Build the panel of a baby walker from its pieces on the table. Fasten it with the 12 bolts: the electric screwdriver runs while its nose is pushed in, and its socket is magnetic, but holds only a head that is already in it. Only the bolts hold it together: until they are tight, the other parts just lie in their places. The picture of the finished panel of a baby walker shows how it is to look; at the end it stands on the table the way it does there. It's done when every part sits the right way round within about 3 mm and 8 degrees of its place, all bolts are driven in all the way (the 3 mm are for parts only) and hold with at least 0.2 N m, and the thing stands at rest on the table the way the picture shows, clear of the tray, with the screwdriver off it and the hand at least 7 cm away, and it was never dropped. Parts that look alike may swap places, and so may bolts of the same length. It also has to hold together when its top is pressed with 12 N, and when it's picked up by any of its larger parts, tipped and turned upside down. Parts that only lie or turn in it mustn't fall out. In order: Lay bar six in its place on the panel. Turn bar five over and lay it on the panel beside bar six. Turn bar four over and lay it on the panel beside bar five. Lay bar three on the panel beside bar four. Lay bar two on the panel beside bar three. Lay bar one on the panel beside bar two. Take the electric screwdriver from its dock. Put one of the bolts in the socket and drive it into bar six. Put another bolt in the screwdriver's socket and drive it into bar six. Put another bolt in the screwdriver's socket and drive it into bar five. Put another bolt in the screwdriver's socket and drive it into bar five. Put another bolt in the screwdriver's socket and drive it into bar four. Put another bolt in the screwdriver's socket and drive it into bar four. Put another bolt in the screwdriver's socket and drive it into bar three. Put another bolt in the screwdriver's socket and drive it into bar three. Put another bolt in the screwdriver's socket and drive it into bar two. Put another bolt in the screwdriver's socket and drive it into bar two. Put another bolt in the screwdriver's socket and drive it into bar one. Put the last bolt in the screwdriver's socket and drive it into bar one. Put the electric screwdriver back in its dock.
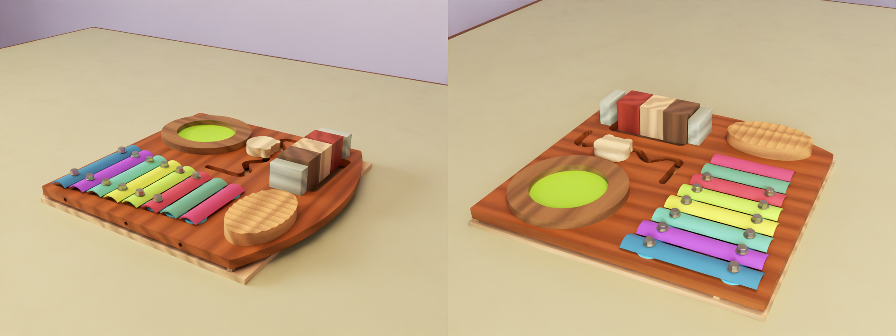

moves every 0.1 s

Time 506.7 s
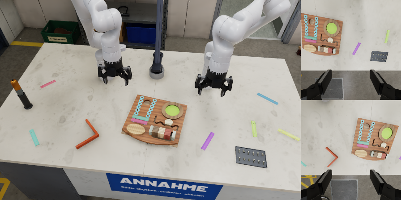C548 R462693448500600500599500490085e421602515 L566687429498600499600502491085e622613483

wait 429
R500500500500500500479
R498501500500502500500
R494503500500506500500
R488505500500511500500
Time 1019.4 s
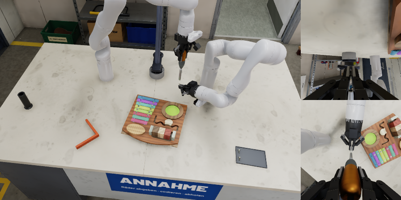C548 R543702509502600498428500430034e464614502 L547753504444542572422502438004e618645446

R501504499
R502509497
R501513497
R501511498
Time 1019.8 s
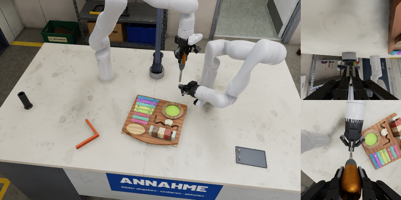C548 R544706508502600498428500430034e465615501 L547753504444542572422502438004e617645446

R500509498e501504494
R500505499 L500499500
R500503499
R500502500
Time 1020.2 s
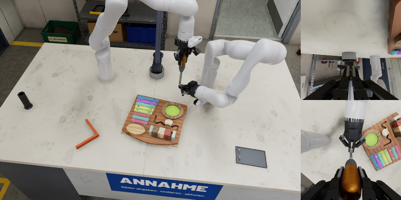C548 R544709507502600498428500431034e466616499 L547753504444542571422502438004e617644446

R500504500
R499504501
R500505501
R500506501
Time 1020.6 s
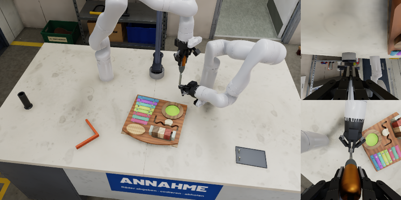C548 R544710507502600498428500431034e466616499 L547753504444542571422502438004e617644446

R500506500
R499506500
hold
hold
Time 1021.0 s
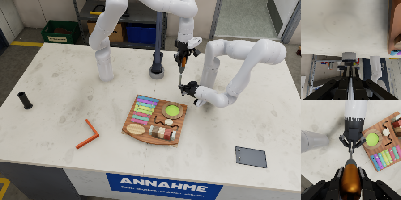C548 R544711507502600498428500430034e466617499 L547753504444542571422502438004e617644446

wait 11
R500502500
R500501500 L500499500501500500514
R500501500
hold
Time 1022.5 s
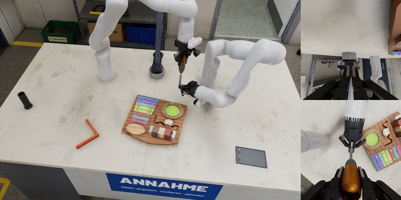C548 R544710508502600498428500430034e466617499 L547753504444542572422502438004e617644446

L500499500500500501500
hold
hold
hold
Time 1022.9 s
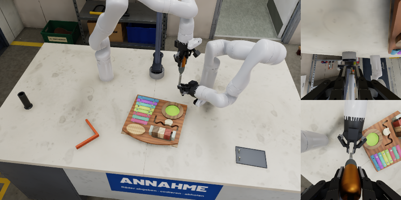C548 R544711507502600498428500431034e466617499 L547753504444541572422502438020e617644446

hold
R500497500 L501501499
R499494500 L503499496
R497488499 L506496492500500500494
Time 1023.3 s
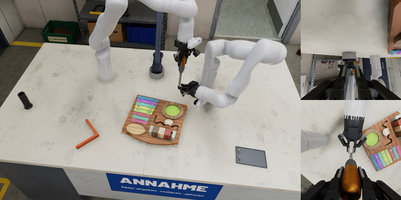C548 R544710507502600498428500430034e466617499 L548752503444541572422502438020e618644446

R485489496 L512493484498501499500
R469496491 L519492477496502499500
R456503487 L523495470493504498500
R452503486 L526500467489506497500
